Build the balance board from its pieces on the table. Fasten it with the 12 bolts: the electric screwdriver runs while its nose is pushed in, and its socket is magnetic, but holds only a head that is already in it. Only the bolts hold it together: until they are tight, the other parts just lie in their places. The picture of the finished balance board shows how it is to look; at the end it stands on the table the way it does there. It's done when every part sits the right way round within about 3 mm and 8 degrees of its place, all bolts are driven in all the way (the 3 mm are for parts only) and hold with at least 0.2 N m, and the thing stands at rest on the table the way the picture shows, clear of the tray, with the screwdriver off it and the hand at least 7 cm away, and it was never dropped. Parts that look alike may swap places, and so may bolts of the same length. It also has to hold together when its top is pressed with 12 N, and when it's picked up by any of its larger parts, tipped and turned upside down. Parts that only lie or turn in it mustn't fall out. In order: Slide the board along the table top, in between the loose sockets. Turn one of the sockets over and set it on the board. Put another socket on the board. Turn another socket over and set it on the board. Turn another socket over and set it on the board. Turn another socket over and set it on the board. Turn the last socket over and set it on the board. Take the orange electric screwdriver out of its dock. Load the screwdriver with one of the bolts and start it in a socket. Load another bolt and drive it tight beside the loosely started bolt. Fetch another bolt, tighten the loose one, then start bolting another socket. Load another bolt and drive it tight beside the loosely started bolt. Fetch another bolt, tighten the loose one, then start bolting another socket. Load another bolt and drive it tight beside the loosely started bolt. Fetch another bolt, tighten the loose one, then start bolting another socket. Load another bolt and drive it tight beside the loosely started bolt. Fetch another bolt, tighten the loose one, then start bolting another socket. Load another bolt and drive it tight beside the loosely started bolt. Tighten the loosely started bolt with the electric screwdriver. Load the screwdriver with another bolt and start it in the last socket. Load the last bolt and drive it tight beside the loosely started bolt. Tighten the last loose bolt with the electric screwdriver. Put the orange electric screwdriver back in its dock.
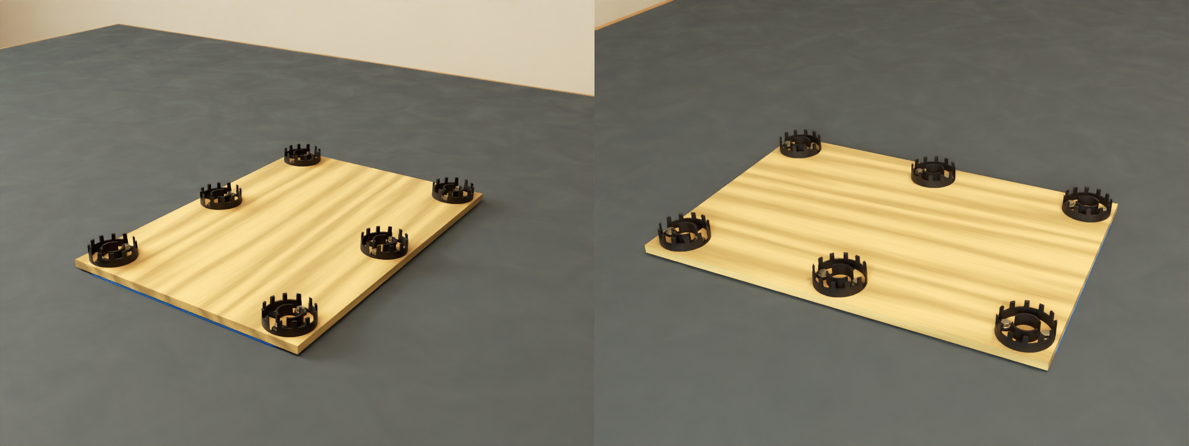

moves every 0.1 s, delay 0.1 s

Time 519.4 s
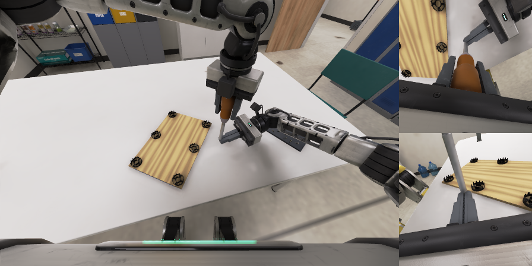C552 R520600318408519465465500594001e604565278 L519567318500600499585500448037e451498300 E500552

L500499501500496500500
hold
hold
hold
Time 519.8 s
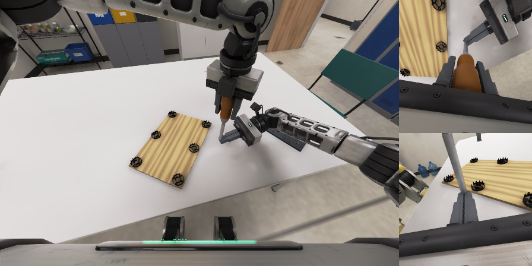C552 R520600318408519465465500594001e604565278 L519567318500600499587500451037e451498300 E500552

hold
hold
hold
hold
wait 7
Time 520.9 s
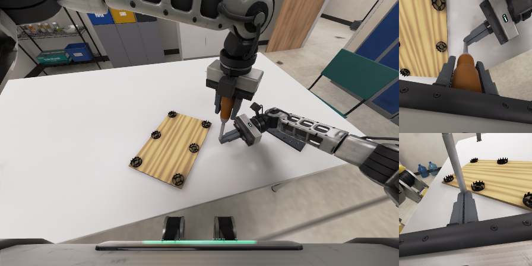C552 R520600318408519465465500594001e604565278 L519567318500600499587500451037e451498300 E500552

hold
hold
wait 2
R500500500500500500514
R500500500500500500508
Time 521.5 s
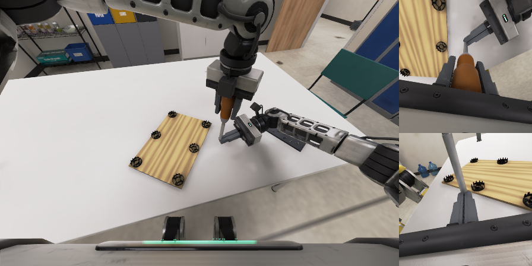C552 R520600318408519465465500594003e604565278 L519567318500600499587500451037e451498300 E500552

hold
R501500500 L499497500
R504499501500500499500 L498495502
R508498503497501497500 L495494509500499500500
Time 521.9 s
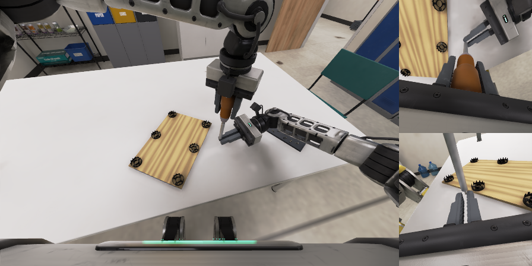C552 R520600318408519465465500594008e604565278 L519566318500600499587500451037e451498300 E500552

R512497503492502494500 L491495517500498500500
R517495505485505489500 L488499527500497500500
R521494507477509483500 L484504535500495500500
R524493508469514478500e517473499 L482512539500495500500
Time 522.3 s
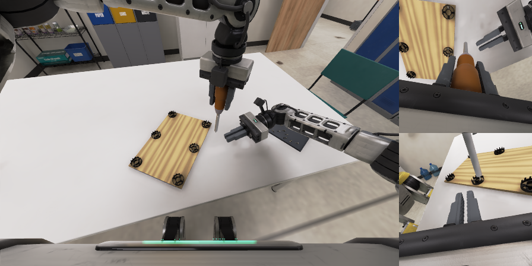C552 R527598320410528468475527593008e609559278 L514566330500600499589500455037e449500301 E500552

R526492508464518474500 L483519538500495500500
R528492508462522473500 L486521531501496500500
R530494509462525474500 L489518523501497500500
R530496508462528475500 L494512514
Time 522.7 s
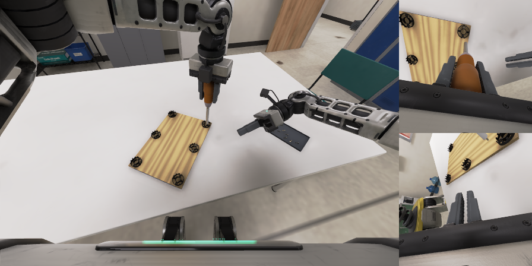C552 R538595324415545474516570570008e614549277 L508573342500600499592499461037e448506303 E500552

R530498508463530476500 L498506506501499500500
R531500508465532477500 L500502501
R532501509467535478500
R533502510468538480500e507480493 L500500500
